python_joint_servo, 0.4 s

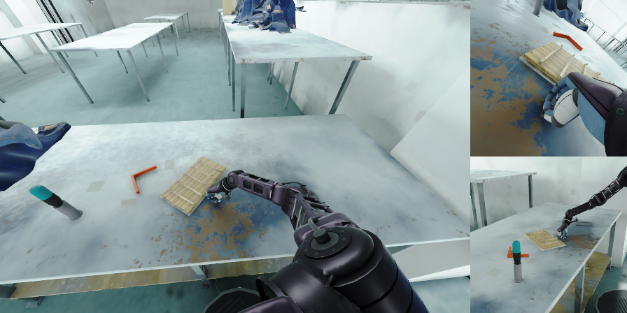R joints 30 38 -47 68 80 -41 -27, 505 -185 0, -12 19 -97, 84 54 0, 0, tips 15 33 90, 16 44 92, 5 37 57, -8 34 51, -18 34 46. Torso joints 729. Base. Head -34 44. Camera 119 -48 693, 59 -40 -70, -56 -83 0
arm.servo_j([0.522, 0.670, -0.827, 1.191, 1.390, -0.721, -0.467])
arm.gripper.move(0.000)
arm.move_thumb(0.015, 0.033, 0.090)
arm.move_index(0.016, 0.044, 0.092)
arm.move_middle(0.005, 0.037, 0.057)
arm.move_ring(-0.008, 0.034, 0.051)
arm.move_little(-0.018, 0.034, 0.046)
torso.move(0.729)
base.move(0.000, 0.000, 0.000)
head.move(-0.594, 0.776)

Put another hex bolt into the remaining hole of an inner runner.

arm.servo_j([0.540, 0.740, -0.823, 1.336, 1.338, -0.773, -0.330])
arm.move_thumb(0.015, 0.035, 0.089)
arm.move_index(0.016, 0.043, 0.090)
arm.move_middle(0.005, 0.037, 0.058)
arm.move_ring(-0.008, 0.034, 0.052)
arm.move_little(-0.017, 0.034, 0.047)
